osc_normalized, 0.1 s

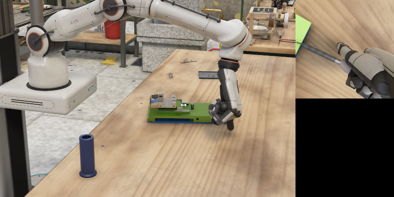R 697 -213 814, -68 -24 -69, 73 -15 -67, 0, tips 94 135 113, 31 51 94, 8 50 80, -17 50 76, -40 58 88. Base. Camera 948 -1615 1415, -27 90 -34, 96 29 0

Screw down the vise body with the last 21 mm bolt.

[-0.006, 0.010, 0.002, 0.000, 0.000, 0.000, 1.00, 0.000, 0.000, 0.000, 0.000, 0.000, 0.000, 0.000, 0.000, 0.000, 0.000, 0.000, 0.000, 0.000, 0.000, 0.000, 0.000, 0.000, 0.000]
